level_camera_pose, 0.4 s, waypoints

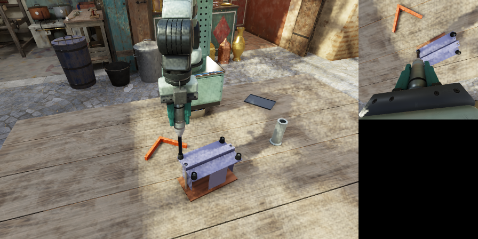R -10 346 460, 0 100 0, 99 0 15, 33. Camera 618, -2 60 80, 100 3 0
R498586365500600500599500515033

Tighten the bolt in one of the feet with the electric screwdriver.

R497588365500600500599500514000
